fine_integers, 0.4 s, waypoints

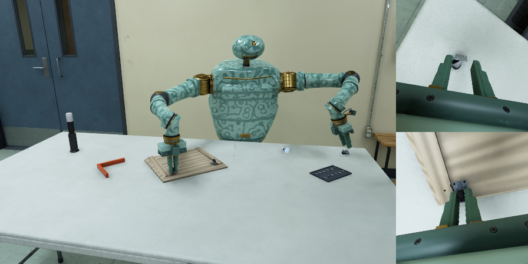R 618 -389 41, 0 0 -100, -42 91 0, 11. L 424 448 54, -3 39 -92, 99 10 1, 32. Base. Camera 1797 -310 578, -95 2 -30, 3 100 -2
61809,-38934,4083,-6783,30651,-20,1120,42365,44842,5431,-18873,-20945,-3956,3173,0,0,0

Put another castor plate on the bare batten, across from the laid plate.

61840,-38972,3664,-6794,30651,-32,2,42370,44843,5426,-18875,-20950,-3964,3173,4,-1,0
